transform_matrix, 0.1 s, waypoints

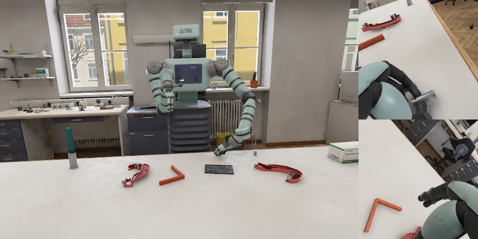R 424 -133 320, 0 0 -100, 100 0 0, 81, tips 13 -10 103, 18 89 104, 3 89 105. L 359 152 9, -43 -15 -89, -34 94 0, 2, tips 15 -30 90, 15 -50 91, 5 -38 53. Base. Camera 1555 -144 515, -97 5 -22, 6 100 -3
right matrix: 0.005 1.000 -0.002 0.424 1.000 -0.005 -0.004 -0.133 -0.004 -0.002 -1.000 0.320; gripper: 0.081; thumb: 0.013 -0.010 0.103; index: 0.018 0.089 0.104; middle: 0.003 0.089 0.105
left matrix: -0.839 -0.335 -0.429 0.359 -0.299 0.942 -0.151 0.152 0.455 0.001 -0.891 0.009; gripper: 0.002; thumb: 0.015 -0.030 0.090; index: 0.015 -0.050 0.091; middle: 0.005 -0.038 0.053
base: 0.000 0.000 0.000

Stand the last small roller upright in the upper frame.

right matrix: 0.004 1.000 -0.001 0.424 1.000 -0.004 -0.005 -0.132 -0.005 -0.001 -1.000 0.320
left matrix: -0.836 -0.349 -0.424 0.359 -0.311 0.937 -0.158 0.152 0.453 0.000 -0.892 0.009; gripper: 0.001; thumb: 0.015 -0.032 0.089; index: 0.015 -0.047 0.089; middle: 0.005 -0.037 0.055
base: 0.000 0.001 0.000
